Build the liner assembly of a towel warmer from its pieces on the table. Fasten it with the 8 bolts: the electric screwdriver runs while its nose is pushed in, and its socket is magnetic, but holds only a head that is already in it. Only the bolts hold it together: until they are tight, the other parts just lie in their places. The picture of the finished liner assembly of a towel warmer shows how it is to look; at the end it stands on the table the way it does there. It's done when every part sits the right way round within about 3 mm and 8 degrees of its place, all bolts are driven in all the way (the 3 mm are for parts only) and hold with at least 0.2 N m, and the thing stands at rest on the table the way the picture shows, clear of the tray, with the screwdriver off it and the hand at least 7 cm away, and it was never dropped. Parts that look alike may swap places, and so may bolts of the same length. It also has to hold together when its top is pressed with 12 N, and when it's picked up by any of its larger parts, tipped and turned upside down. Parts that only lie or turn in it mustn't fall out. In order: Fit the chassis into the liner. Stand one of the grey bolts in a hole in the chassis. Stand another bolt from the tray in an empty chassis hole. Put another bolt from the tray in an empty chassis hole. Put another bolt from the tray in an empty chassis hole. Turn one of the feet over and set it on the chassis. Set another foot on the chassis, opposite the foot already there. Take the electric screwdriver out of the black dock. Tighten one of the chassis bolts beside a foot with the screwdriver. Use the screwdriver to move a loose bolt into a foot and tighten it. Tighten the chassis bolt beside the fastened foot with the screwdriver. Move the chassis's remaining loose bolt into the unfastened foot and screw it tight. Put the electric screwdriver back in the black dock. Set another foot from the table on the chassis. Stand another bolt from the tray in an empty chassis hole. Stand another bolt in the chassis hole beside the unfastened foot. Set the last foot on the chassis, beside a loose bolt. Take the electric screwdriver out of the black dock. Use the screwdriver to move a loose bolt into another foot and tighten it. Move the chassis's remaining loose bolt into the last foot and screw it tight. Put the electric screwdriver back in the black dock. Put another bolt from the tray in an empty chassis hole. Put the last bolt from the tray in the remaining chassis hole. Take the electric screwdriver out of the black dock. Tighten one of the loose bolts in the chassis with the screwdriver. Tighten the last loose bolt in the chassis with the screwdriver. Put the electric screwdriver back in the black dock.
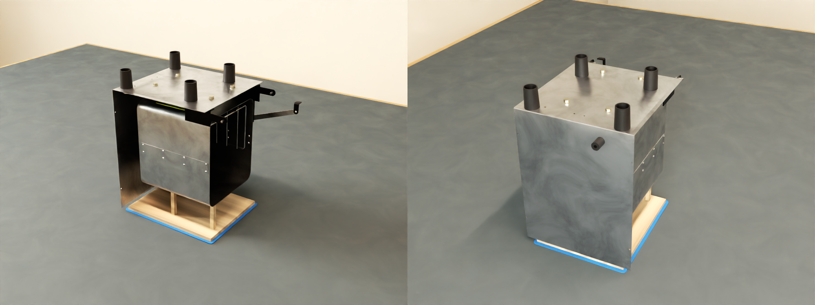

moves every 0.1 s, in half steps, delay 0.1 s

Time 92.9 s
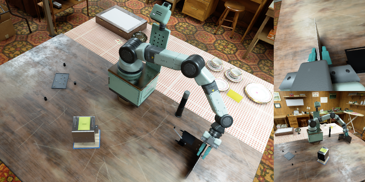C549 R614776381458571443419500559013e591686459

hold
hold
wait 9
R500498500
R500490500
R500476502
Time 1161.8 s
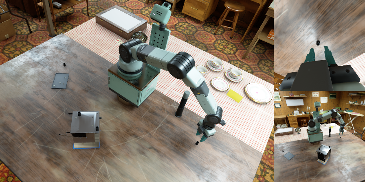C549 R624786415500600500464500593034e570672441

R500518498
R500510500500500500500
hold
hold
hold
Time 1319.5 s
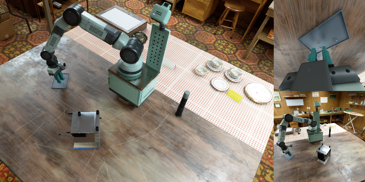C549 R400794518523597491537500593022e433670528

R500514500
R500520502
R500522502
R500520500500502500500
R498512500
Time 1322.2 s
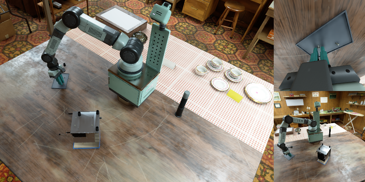C549 R400800518522597491537500593011e432675528

hold
hold
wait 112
R500488500
R500474498
R501460496
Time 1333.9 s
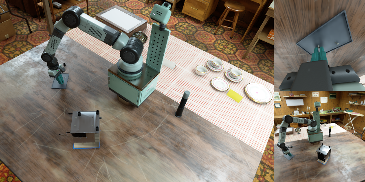C549 R400797518522597491537500593006e432673528

R502452490496504501500
R508444474490510501500e527456516
R512440462486514504500
R517432449481518505500
R519426440476522504500
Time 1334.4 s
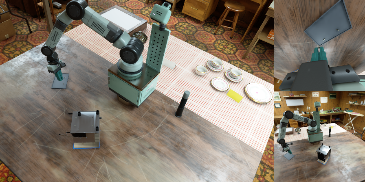C549 R402783511519596482545508589006e438663530

R521424436474522504500
R520422432474522504500
R520420432474522502500
R520422432474522500500
R526424429471520496500e545470530
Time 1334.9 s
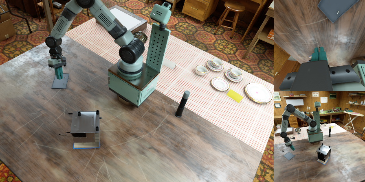C549 R408762494509590457562529573006e450648535

R530432429471518494500
R535438426468516491500
R541446423468514487500
R548456418469510484500
R556468417469506480500
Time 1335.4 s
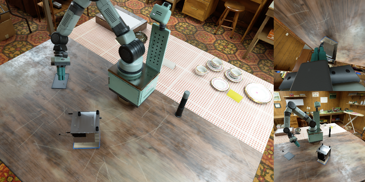C549 R418745473508574433575540553006e460642542

R560478416468502476500
R562486414468500475500
R562492418472498474500e460562530
R565494421472496474500
R567498421473494472500
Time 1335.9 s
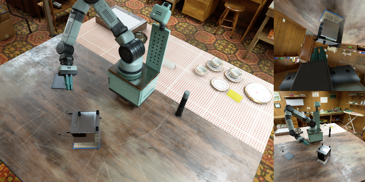C549 R435740451522549416584534542006e454652548

R571502423475492467500
R570506429479490465500
R572508430480486463500
R571510437482484462500
R568512443482484464500
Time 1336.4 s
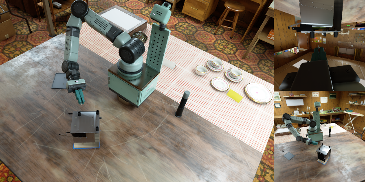C549 R457741429544517412588512546006e435681544

R557516451485486470500
R547518461488488475500
R529524475493494483500
R514530488497496490500
R505524495
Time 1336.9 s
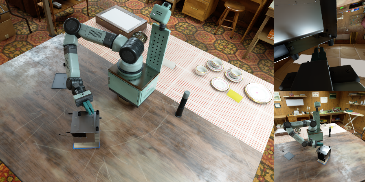C549 R468746420553499415585499553006e428698536

R500514498
R500506500
hold
hold
hold
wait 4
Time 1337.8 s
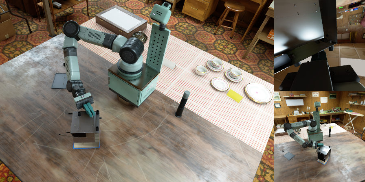C549 R468749420554499416584498554006e427701534

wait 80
R500502500
R498508502500500498500
R498512502
R500510500
R500506500
hold
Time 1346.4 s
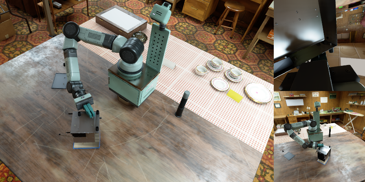C549 R468751420554499416584498554006e427703534

hold
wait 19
R500502500500500498500
R500504500
R500504500
R500504500
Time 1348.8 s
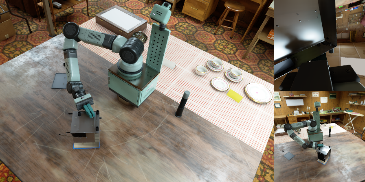C549 R468752420554498416584497554006e427704534

hold
R500502500
hold
hold
hold
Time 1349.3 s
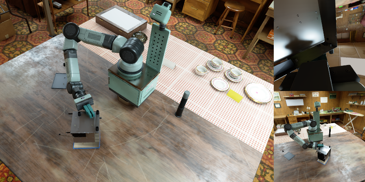C549 R468752420554498416584497554006e427704534

hold
hold
hold
hold
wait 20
R500500502498500502500
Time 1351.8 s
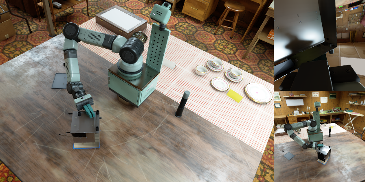C549 R468752420554498416584497554006e427704534

hold
hold
hold
hold
hold
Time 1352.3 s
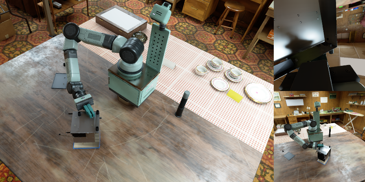C549 R468752420554497416584498554006e427705534

hold
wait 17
R500500500500500498500
hold
hold
hold
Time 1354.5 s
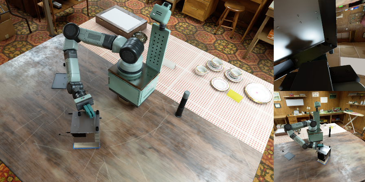C549 R468752420554497416584498554006e427705534

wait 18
R500500500500500500509
hold
R500500500500500498515
R500500500500500498503
R500502498500500500496
hold
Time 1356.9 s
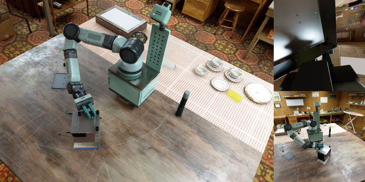C549 R468752420554497416584497554021e427705534

R500502500
hold
hold
hold
hold
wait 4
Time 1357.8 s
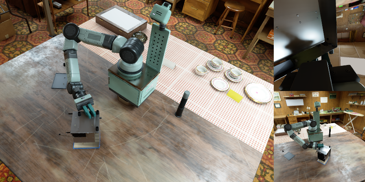C549 R468752420554497416584498554016e427705534

hold
hold
hold
hold
hold
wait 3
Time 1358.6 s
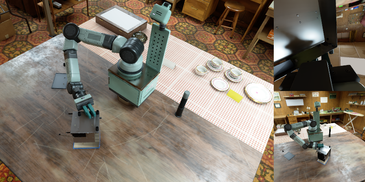C549 R468752420554497416584498554016e427705534

hold
hold
hold
hold
hold
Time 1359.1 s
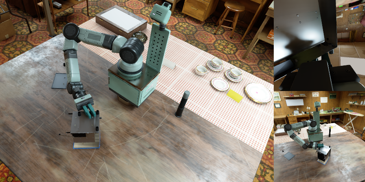C549 R468752420554497416584498554016e427705534

hold
hold
hold
hold
hold
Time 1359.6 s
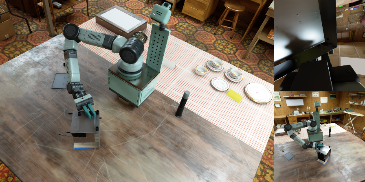C549 R468752420554497416584498554016e427705534

hold
hold
hold
hold
hold
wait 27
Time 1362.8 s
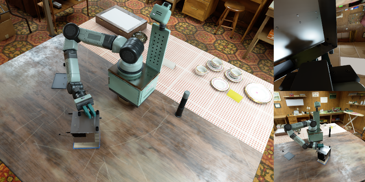C549 R468752420554497416584498554016e427705534

hold
hold
hold
hold
hold
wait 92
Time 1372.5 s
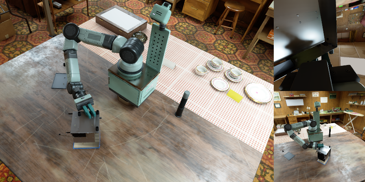C549 R468752420554497416584498554016e427705534

hold
hold
hold
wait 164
R498496502
R497486507
